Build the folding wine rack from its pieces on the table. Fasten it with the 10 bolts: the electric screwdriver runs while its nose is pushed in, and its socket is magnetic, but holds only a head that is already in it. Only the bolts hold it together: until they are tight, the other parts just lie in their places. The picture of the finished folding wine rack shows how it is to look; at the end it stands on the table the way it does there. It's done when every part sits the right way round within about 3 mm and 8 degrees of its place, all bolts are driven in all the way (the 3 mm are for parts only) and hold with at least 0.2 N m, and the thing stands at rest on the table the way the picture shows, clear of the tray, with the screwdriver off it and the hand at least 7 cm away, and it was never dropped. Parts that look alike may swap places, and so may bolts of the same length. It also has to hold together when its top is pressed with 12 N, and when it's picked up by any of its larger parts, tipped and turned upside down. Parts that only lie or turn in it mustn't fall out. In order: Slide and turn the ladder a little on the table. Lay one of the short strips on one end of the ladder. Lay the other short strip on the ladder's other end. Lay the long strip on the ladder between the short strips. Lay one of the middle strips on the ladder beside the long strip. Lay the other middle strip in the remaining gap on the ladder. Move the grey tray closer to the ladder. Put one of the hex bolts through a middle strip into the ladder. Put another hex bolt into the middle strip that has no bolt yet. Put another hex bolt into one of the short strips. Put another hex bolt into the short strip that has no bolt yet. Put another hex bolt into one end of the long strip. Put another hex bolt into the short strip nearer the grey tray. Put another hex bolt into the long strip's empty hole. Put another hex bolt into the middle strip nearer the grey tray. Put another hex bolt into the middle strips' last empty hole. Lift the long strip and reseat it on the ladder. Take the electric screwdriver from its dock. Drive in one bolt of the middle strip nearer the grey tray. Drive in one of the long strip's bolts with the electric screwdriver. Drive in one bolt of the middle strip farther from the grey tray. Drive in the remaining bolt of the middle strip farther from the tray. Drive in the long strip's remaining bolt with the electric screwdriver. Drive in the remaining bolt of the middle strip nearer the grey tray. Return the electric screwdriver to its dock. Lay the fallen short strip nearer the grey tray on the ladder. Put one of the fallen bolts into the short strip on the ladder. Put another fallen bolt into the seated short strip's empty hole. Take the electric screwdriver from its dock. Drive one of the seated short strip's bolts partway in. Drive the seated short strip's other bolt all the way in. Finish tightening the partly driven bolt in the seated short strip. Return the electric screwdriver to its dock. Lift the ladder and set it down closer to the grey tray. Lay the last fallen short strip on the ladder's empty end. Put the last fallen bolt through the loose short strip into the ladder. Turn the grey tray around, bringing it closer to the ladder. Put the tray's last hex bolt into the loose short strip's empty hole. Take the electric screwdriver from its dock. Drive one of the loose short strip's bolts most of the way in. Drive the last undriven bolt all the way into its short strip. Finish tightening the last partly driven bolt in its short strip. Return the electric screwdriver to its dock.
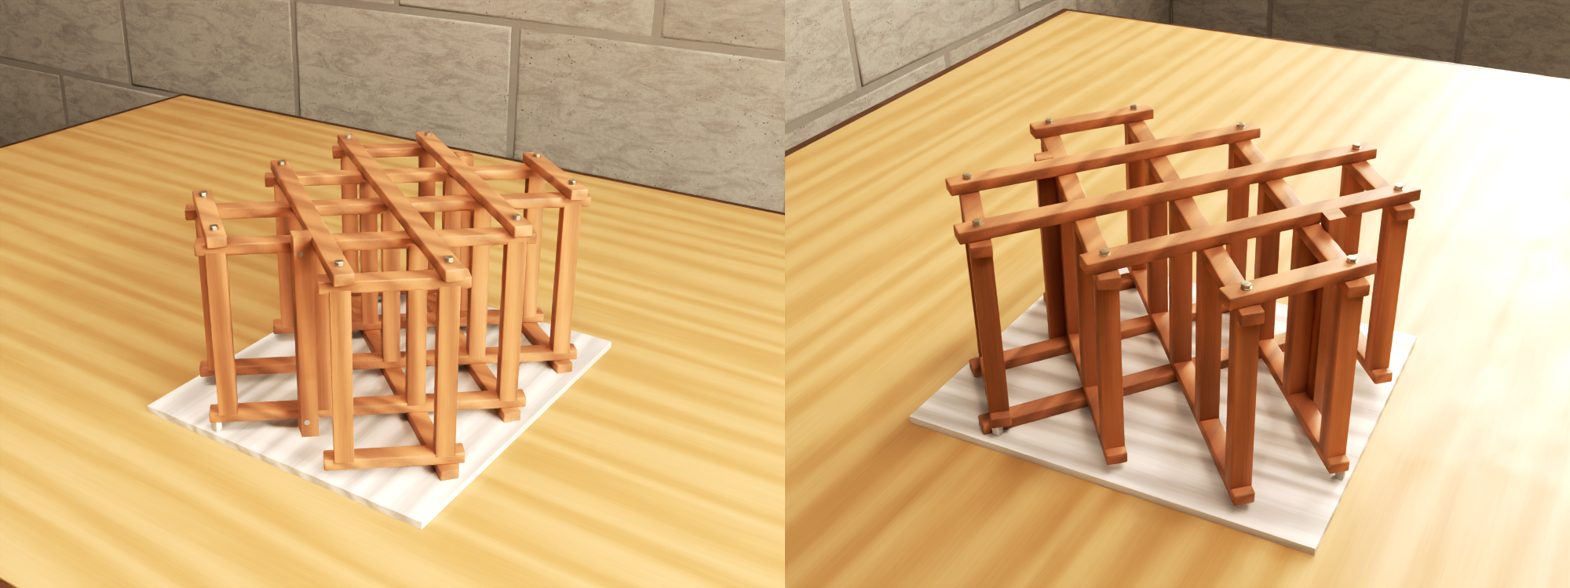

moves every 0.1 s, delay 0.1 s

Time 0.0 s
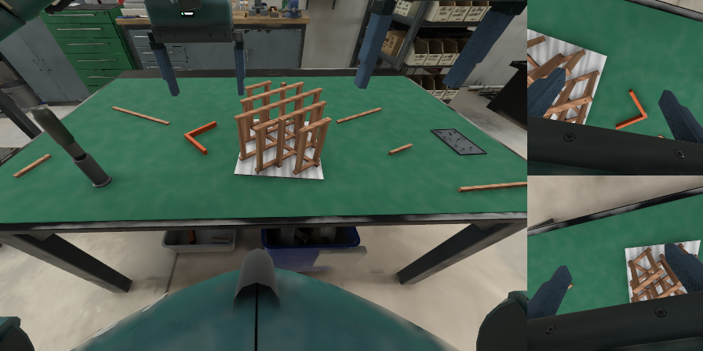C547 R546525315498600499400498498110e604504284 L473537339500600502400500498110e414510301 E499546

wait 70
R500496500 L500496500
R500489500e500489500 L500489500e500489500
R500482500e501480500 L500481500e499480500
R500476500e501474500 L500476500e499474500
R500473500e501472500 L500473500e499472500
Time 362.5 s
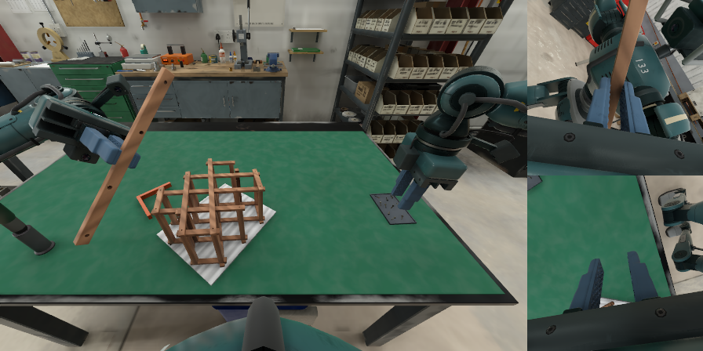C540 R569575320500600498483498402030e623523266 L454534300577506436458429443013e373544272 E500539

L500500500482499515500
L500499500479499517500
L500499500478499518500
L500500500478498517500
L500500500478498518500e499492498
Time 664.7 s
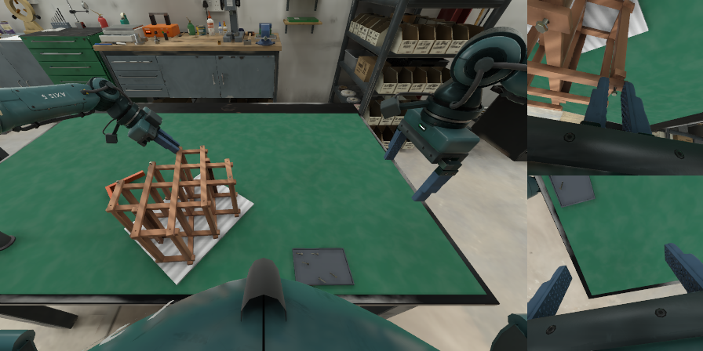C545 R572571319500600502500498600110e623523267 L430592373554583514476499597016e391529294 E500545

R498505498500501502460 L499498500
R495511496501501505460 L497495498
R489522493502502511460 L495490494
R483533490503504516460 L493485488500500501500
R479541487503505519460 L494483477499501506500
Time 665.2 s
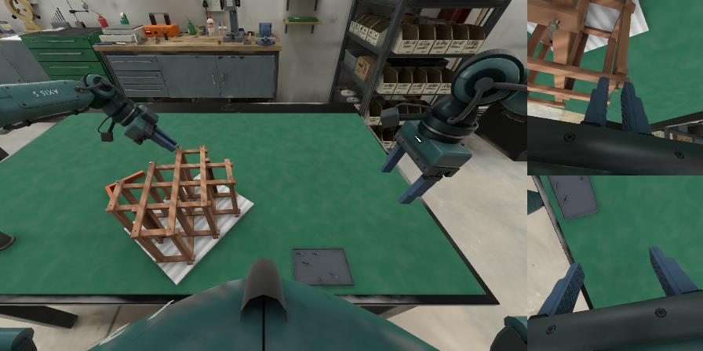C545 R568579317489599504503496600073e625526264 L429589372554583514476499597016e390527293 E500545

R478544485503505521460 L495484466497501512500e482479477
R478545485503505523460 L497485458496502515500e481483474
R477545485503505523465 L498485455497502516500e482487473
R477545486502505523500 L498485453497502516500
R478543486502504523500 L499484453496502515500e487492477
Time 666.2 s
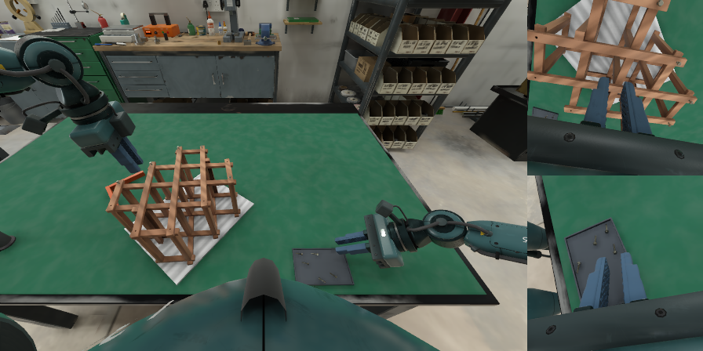C545 R545623304425564517522499598015e630544251 L426573329510599505482497598016e375514270 E500545

R493516499 L500493480497501507500
R497507500 L500497490
R499502500
hold
hold
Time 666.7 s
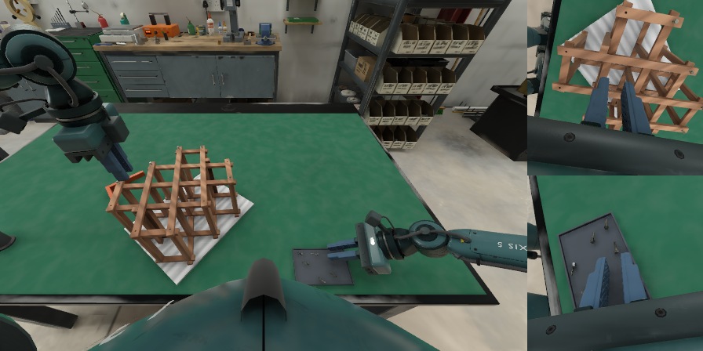C545 R543629303425564518522499598015e628548255 L426570322501600502483498599016e374513267 E500545

hold
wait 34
R499500500500500500496
R496500501
R491501502500498500500
R486503503500496500500e494502517
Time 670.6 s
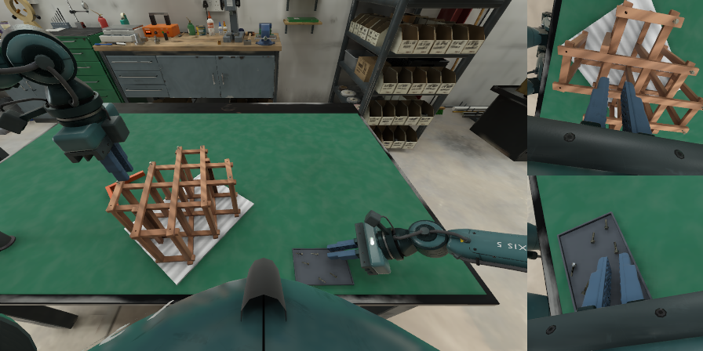C545 R542629304426564518522499598011e628548256 L426570322502600502484499599016e374513267 E500545

R484505504500496501500
R486506503
R491506501500499500500
R496505501
R498503501
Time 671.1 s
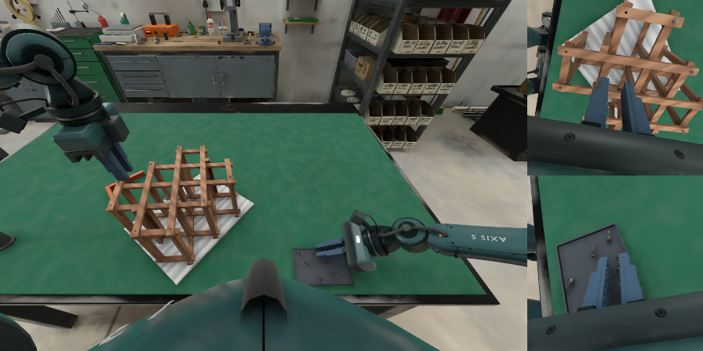C545 R535631305424564514517499599011e625550263 L426570322502600502484499599016e374512267 E500545

hold
hold
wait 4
R500501500
R500502500
R500503500
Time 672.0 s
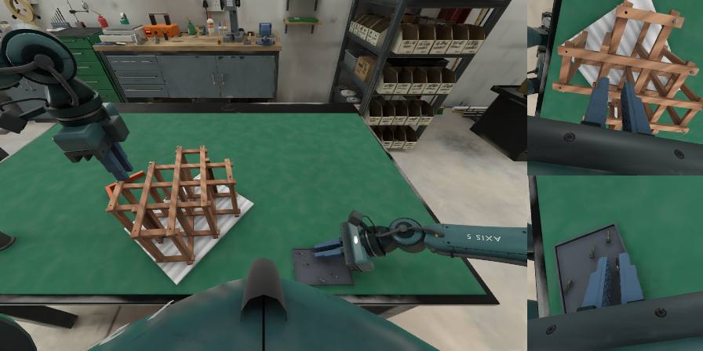C545 R535632305424564514517499599011e624551264 L426570322502600502484499599016e374512267 E500545

R500503500
R500504500
R500504500
R500500500
hold
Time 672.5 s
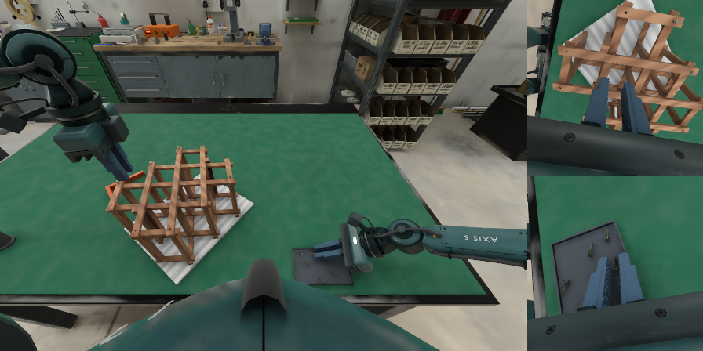C545 R535633305424564514517499599011e624552264 L426570322502600502484499599016e374512267 E500545

hold
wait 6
R500500499
R500500498
R500500497
R500500497
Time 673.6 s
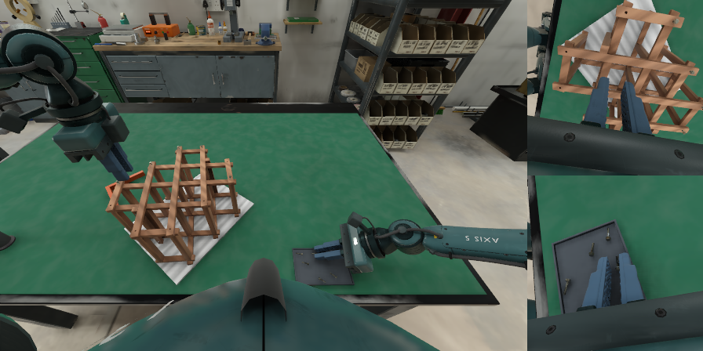C545 R535633305424564514517499599011e624552264 L426570322502600502484499599016e374512267 E500545

R500500497
R500500497
hold
hold
hold
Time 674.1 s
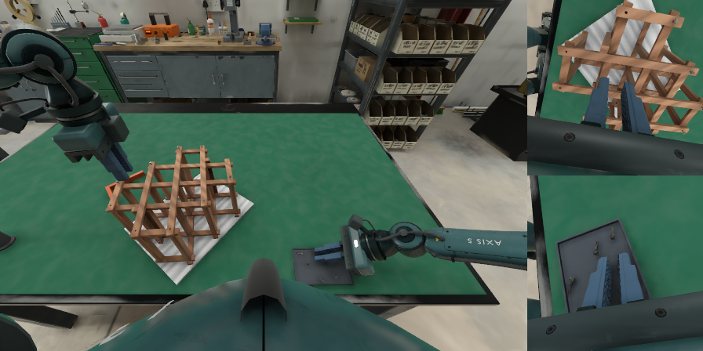C545 R535633303424564514517499599011e625551264 L426570322502600502484499599016e374512267 E500545

hold
hold
hold
hold
hold
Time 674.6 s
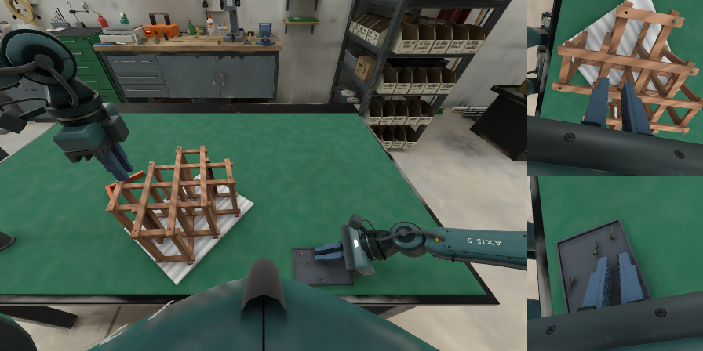C545 R535633303424564514517499599011e625551264 L426570322502600502484499599016e374512267 E500545

R499500500
R499499500
R500498500500501500500
R502496500500503500500
R503493500500505500500
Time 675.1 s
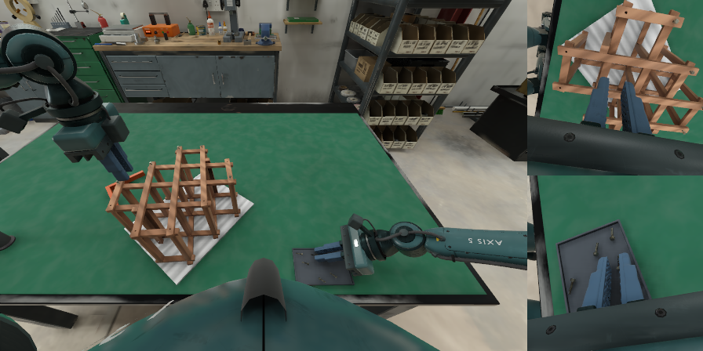C545 R535633303425564515518499598011e625551264 L426570322502600502484499599016e374512267 E500545

R507492499500507500500
R511493498500508500504
R514495496500508500500
R514496496500507500500
R511498497500505500500
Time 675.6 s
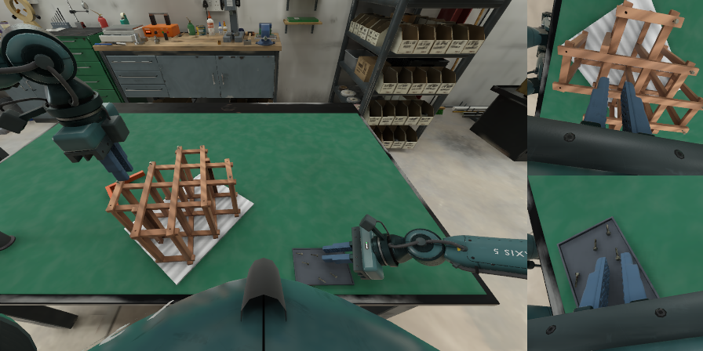C545 R539629302427564523529499596015e628547258 L426570322502600502484499599016e374512267 E500545

R507499498500503500500
R504500499
hold
hold
hold
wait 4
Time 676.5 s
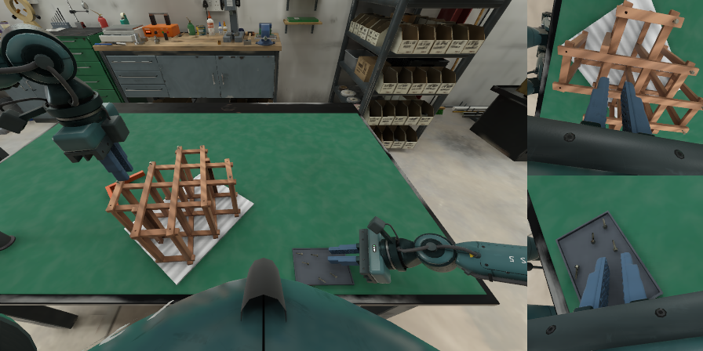C545 R542629301428564527534499594015e629546253 L426570322502600502484499599016e374512267 E500545

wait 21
R499500500500500500503
R497501501500498500500
R493501503500496500495
R487503505500492500500
R483505505500490500500
R485507504500492500500
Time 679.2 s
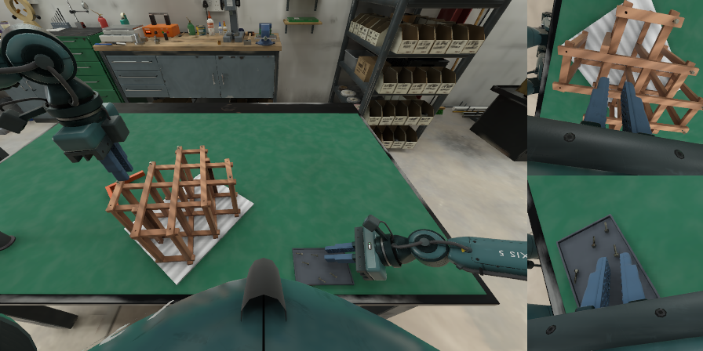C545 R539629303427564523528498596013e628548257 L426570322502600502484499599016e374512267 E500545

R489507503
R494506502500499500500
R497504501
hold
hold
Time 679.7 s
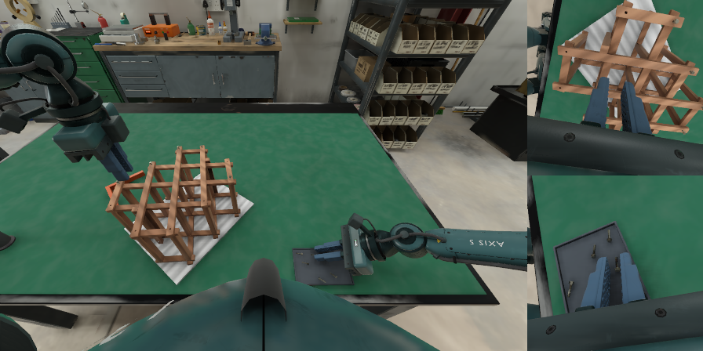C545 R534633304425564517521499598013e625551264 L426570322502600502484499599016e374512267 E500545

hold
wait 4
R500502500
R500503500
R500504500
R500503500
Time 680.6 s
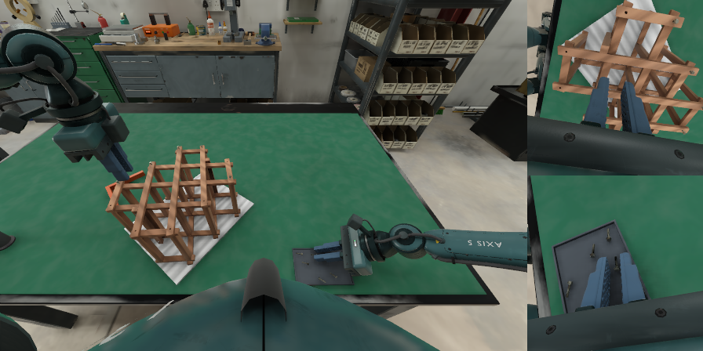C545 R534633304425564517521498598013e625551264 L426570322502600502484499599016e374512267 E500545

R500502500
R500502500
R500500500
hold
hold
hold
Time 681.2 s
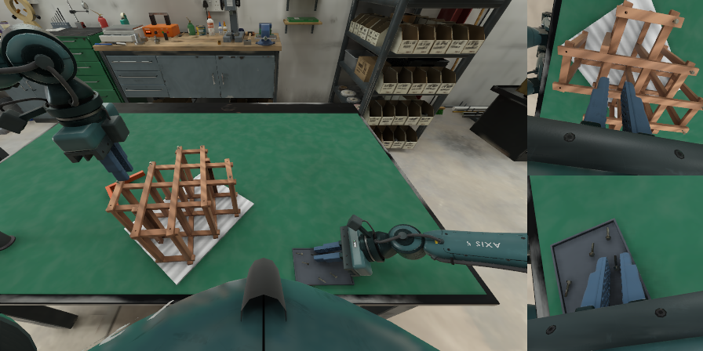C545 R534634304425564517521499598013e625552264 L426570322502600502484499599016e374512267 E500545

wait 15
R500500500500500500486
hold
hold
hold
hold
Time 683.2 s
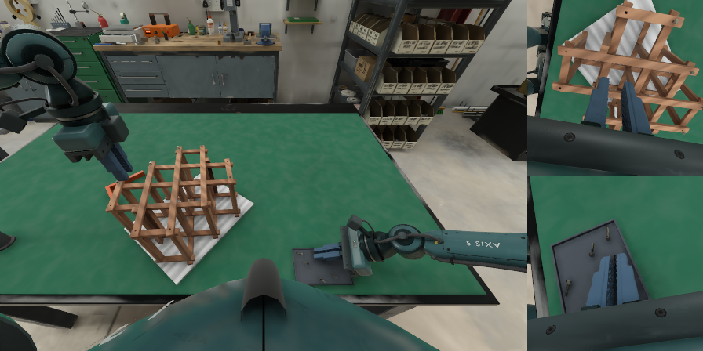C545 R534634304425564517521499598006e624552264 L426570322502600502484499599016e374512267 E500545

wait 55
R500497500
R500493500
R500485500
R500477500498501500500
R499470501489507500500
R497467502480514501500e502479500
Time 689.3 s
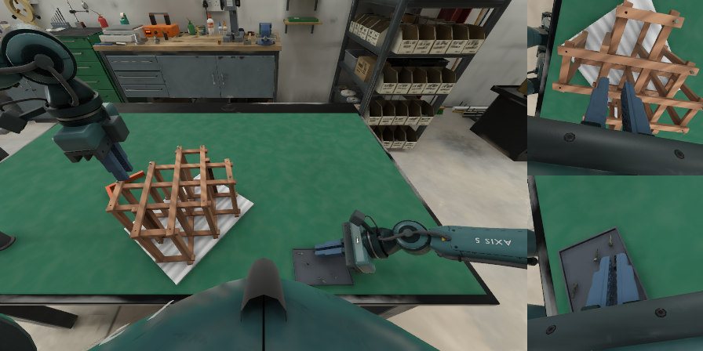C545 R534628304425564517522499598006e626548263 L426570322502600502484499599016e374512267 E500545

R495466505476518501500e501484500
R492469507475519500500
R485474511475519500500
R479479516476519500500
R475484520477519499500
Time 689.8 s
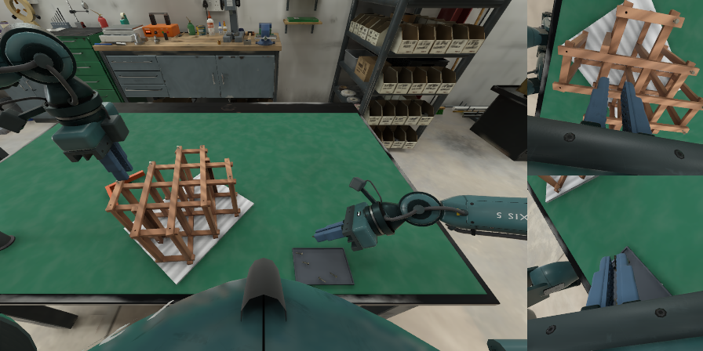C545 R530611307429569512549536579006e625538266 L426570322502600502484499599016e374512267 E500545

R474486521477519499500
R474487522477520499500
R474486523478520498500
R475486523479520498500
R474486523478520498500
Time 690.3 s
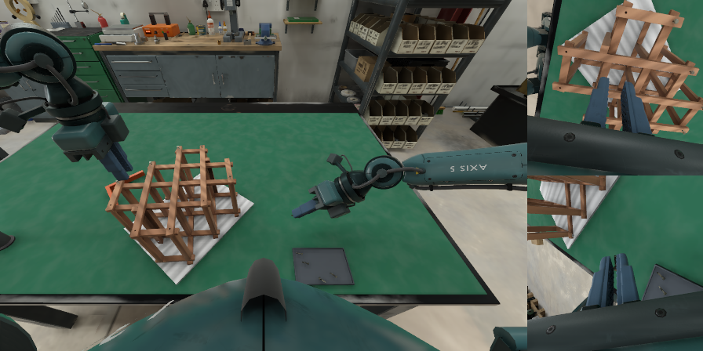C545 R516602319434575506571560537006e612528284 L426570322501600502484499599016e374512267 E500545

R474486522478521498500
R474486522479521497500
R474486523479521497500
R474486523480521497500
R474487522480521496500
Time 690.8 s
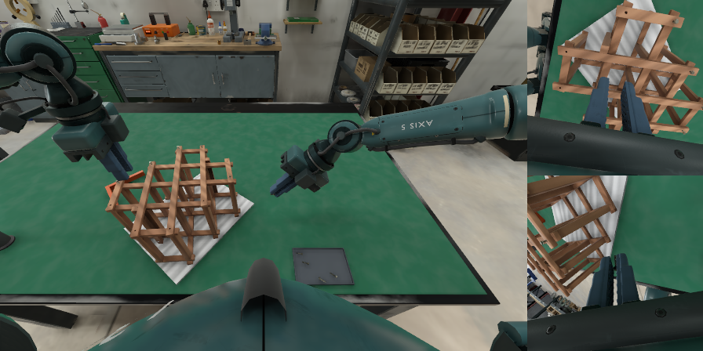C545 R504595330438578500578562489006e595520297 L426570322501600502484499599016e374512267 E500545

R474487521480521496500
R474487521480522496500
R475487521481522495500
R475487521481522495500
R475486522482522495500
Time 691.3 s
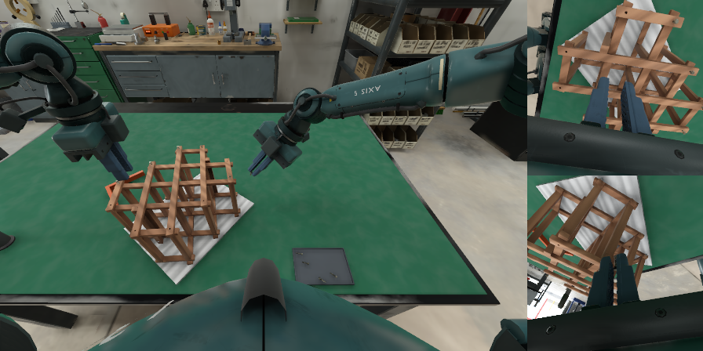C545 R490588342442581493567543439006e576514304 L426570322501600502484499599016e374512267 E500545

R474486522482522494500
R475486522482522494500
R478490519483521494500
R481494517486519495500
R487502511491512497500
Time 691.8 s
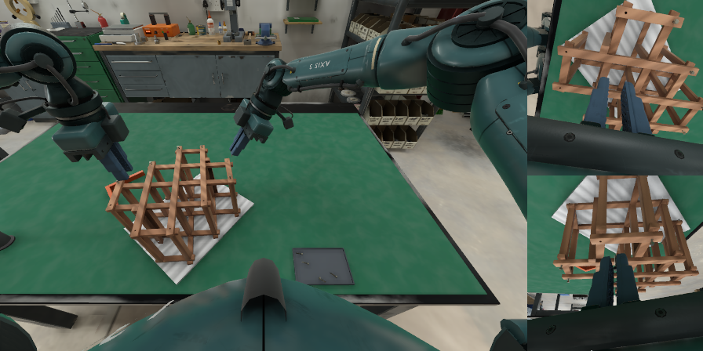C545 R476581356447584487535507406006e554514307 L426570322501600502484499599016e374512267 E500545

R493508506
R498513502500501500500
R500512501
R500510500e503510503
R500506501
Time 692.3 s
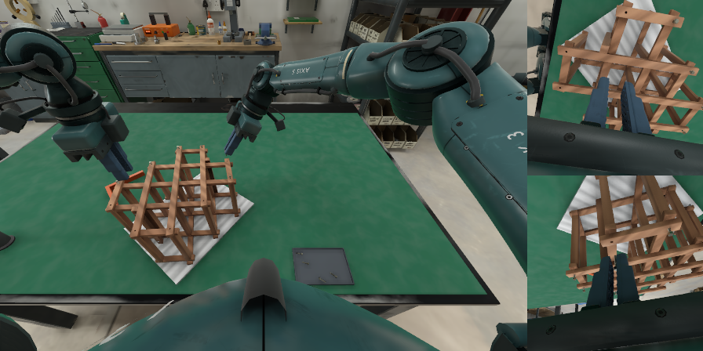C545 R472584359448584486524499403006e547519308 L426570322501600502484499599016e374512267 E500545

hold
hold
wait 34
R500501500
R500503500
R500505500
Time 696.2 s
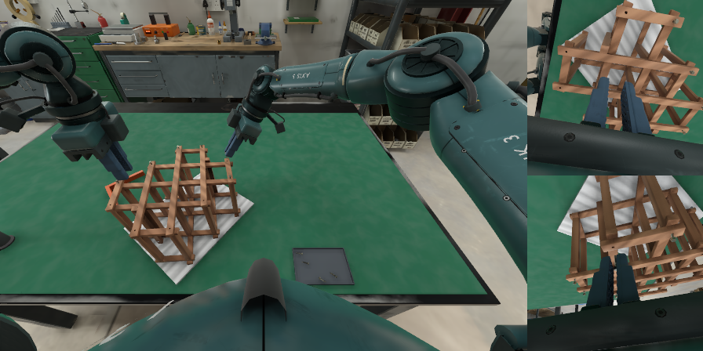C545 R472586359448584486524499403006e548521309 L426569322502600502484499599016e374512267 E500545

R499506501500500501500
R499506501
R500504500
R500503500
R501503500
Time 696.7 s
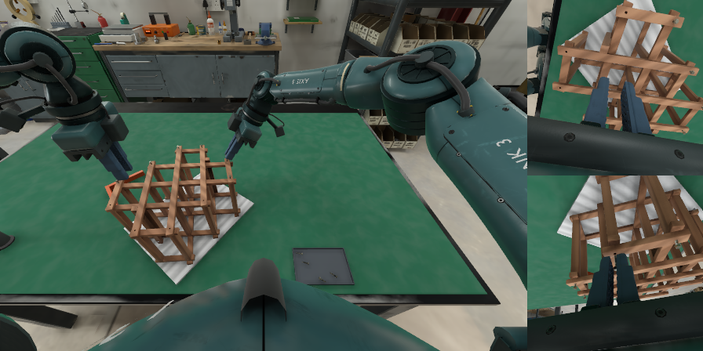C545 R472588359447584486524499403006e548523309 L426569322502600502484499599016e374512267 E500545

hold
R500502500
R500502500
R500503500
hold
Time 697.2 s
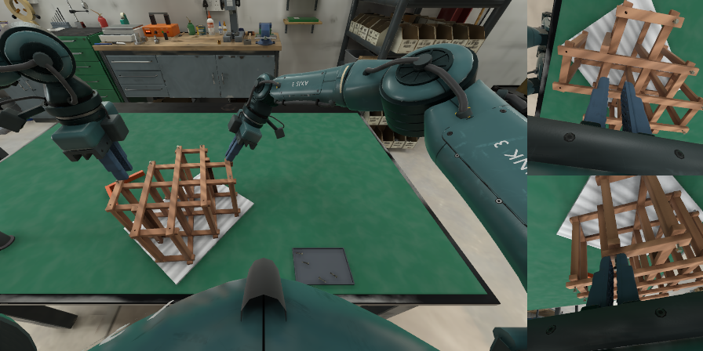C545 R472590359447584486524499403006e548524309 L426569322502600502484499599016e374512267 E500545

R500502500
R500502500
R501502500
R501502500
R501502500
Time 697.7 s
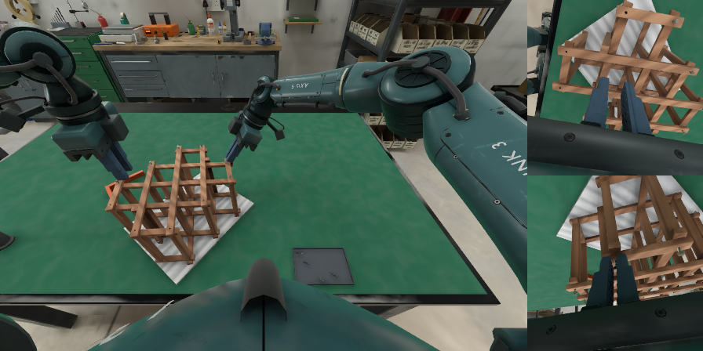C545 R472591359447584486524499403006e548524309 L426569322502600502484499599016e374512267 E500545

R500502500
R500502500
hold
R500500500
hold
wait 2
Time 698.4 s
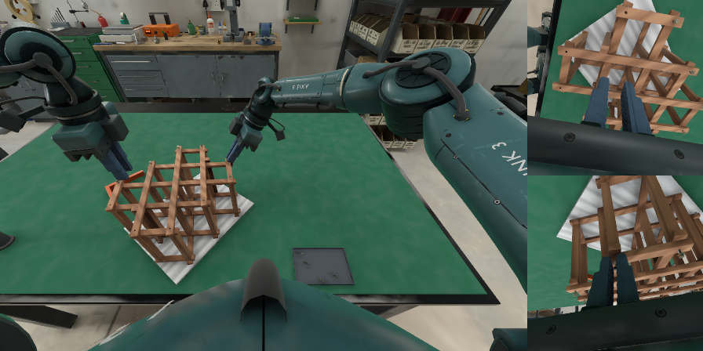C545 R472591359447584486524499403006e548524309 L426569322502600502484499599016e374512267 E500545

hold
hold
hold
hold
R500500500500500500515
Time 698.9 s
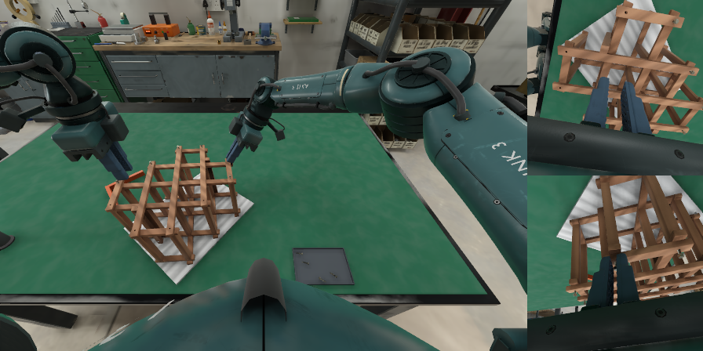C545 R472591359447584486524499403006e548524309 L426569322502600502484499599016e374512267 E500545

R500500500500500500510
hold
hold
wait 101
R500499500
R502496501
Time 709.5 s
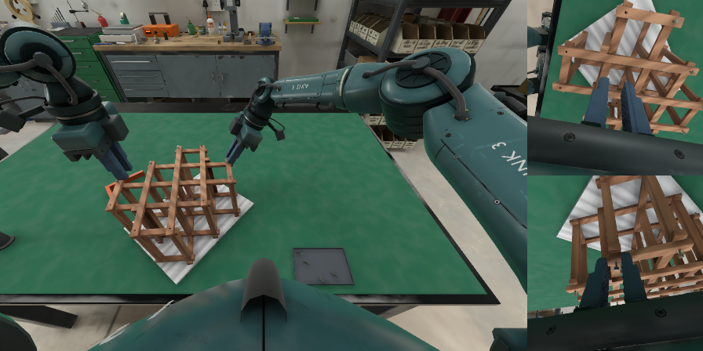C545 R472591359447584486524499403016e548524309 L426569322502600502484499599016e374512267 E500545

R504492501
R507485501
R507479501
R506480502
R503487501
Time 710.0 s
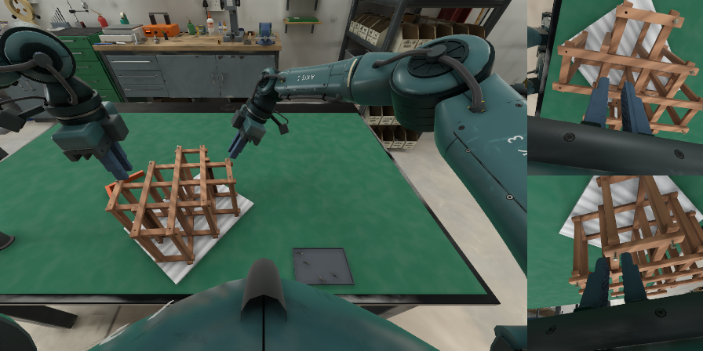C545 R474587360447584486524499403016e550521309 L426569322502600502484499599016e374512267 E500545

R501494500
hold
hold
hold
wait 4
B499502499
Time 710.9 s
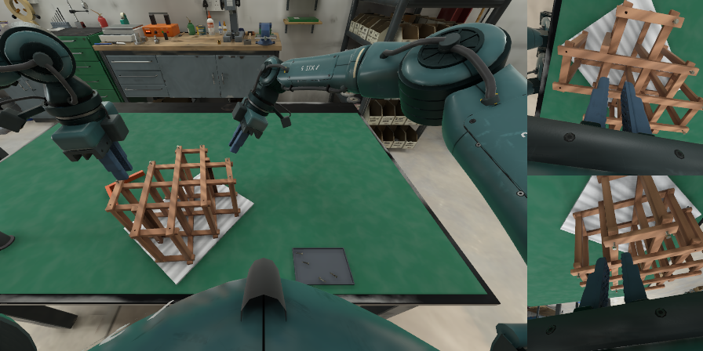C545 R475582360447584486524499403016e551519309 L426569322502600502484499599016e374512267 E500545

B498505497
R499499500 B497510495
B495514494
B494518492
B493521490
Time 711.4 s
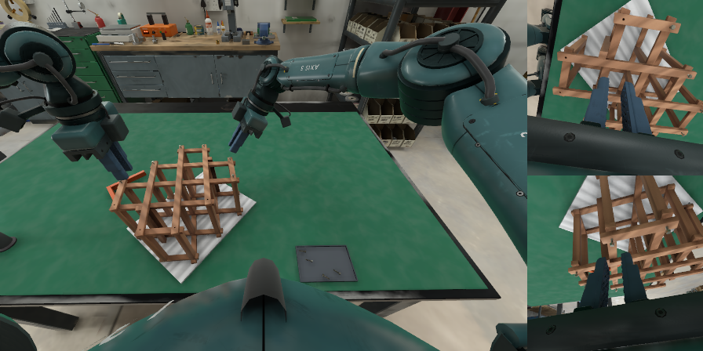C545 R475582360447584486524499403016e551519309 L426569322501600501483499599016e375512267 E500545

B492525488
B490528486
R500500500 B489531485
B488533484
B488535483
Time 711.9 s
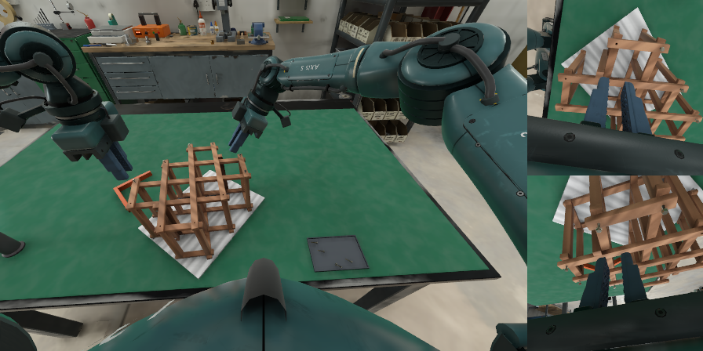C545 R475581360447584486524499403016e552519310 L426569322501600502484499599016e376512267 E500545

B488537482
B488538482
B487539481
B486539481
B487539481
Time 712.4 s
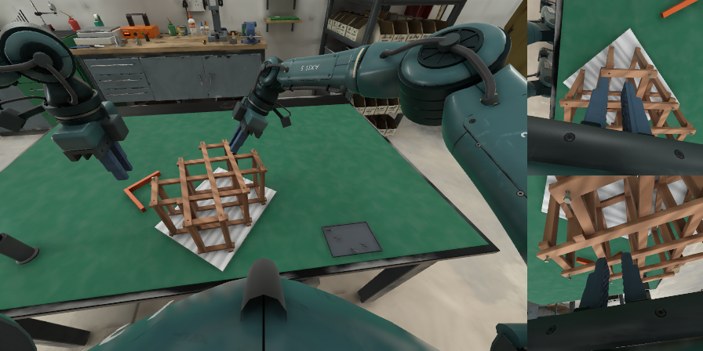C545 R475582360447584486524499403016e552519310 L426569322502600501484499599016e376512267 E500545

B487539481
B487537482
B488536483
B489534484
B489532485
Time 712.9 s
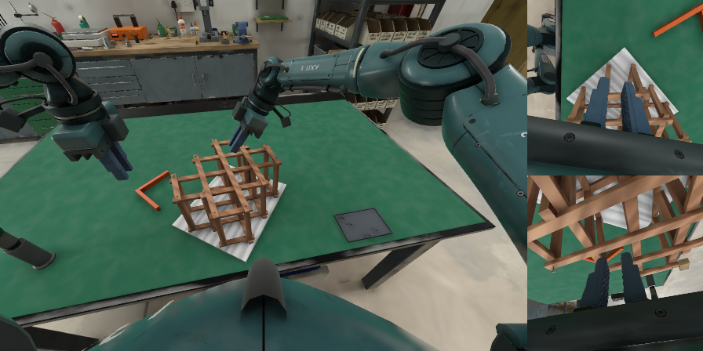C545 R475581360447584486524499403016e552519310 L426569322501600502484499599016e376512267 E500545

B490529486
B491526487
B492522489
B493519491
B495515493
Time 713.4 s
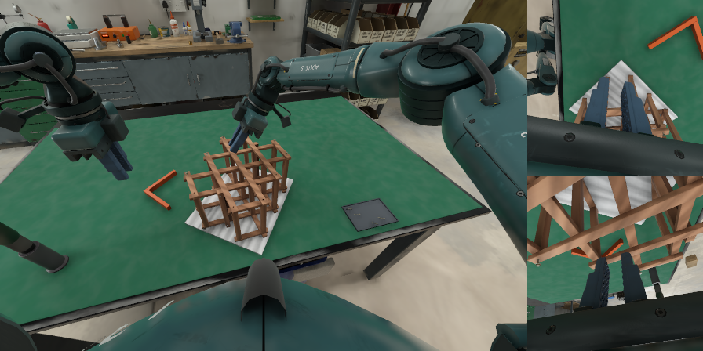C545 R475582360447584486524499403016e552519309 L426569322502600501484499599016e375512267 E500545

B497511495
B498507496
hold
hold
hold
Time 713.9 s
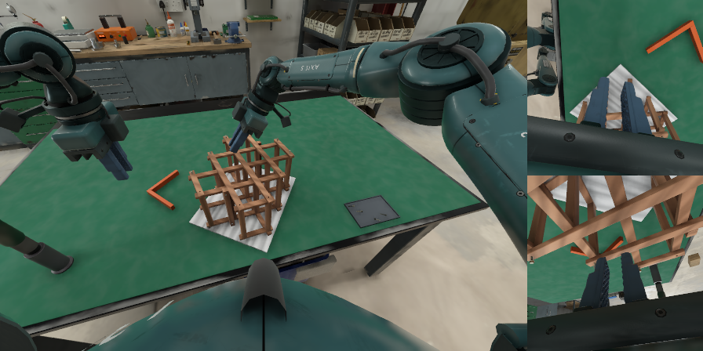C545 R475581360447584486524499403016e551519309 L426569322502600502484499599016e374512267 E500545

hold
hold
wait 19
R504500499501499500500
R509500498503496501500
R520500496507492502500
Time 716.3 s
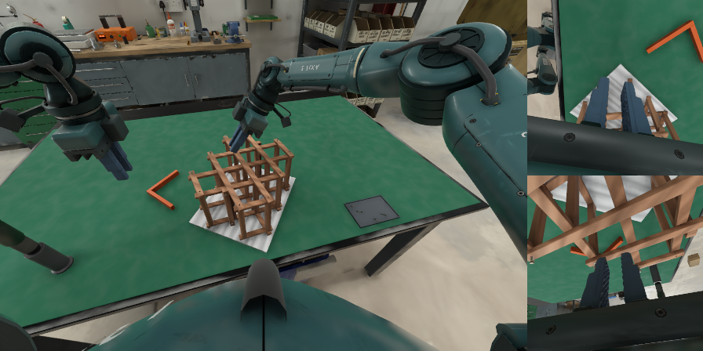C545 R475582360447584486524499403016e552519308 L426569322502600502484499599016e374512267 E500545

R531500494511488504500
R541500493515485504500
R547500492517483504500
R549500491517481504500
R548499491517481504500
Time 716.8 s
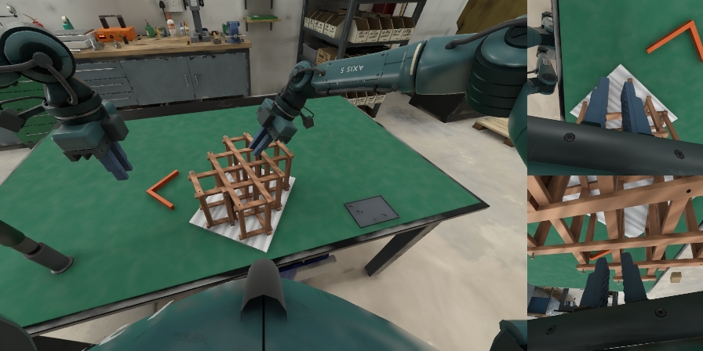C545 R493582356445583493545522413016e572515305 L426569322502600502484499599016e374512267 E500545

R548500491518482503500
R548500491518482503500
R548500490518482502500
R547501490518482501500
R548501491518482501500
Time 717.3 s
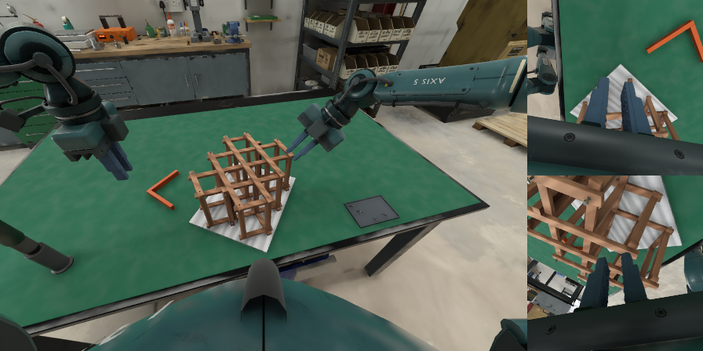C545 R518581350441581501567549445016e598518294 L426569322502600501484499599016e374512267 E500545

R548501491518483501500e536511469
R547501491518483501500
R547501491519483501500
R546505491519483500500
R544509492520483499500
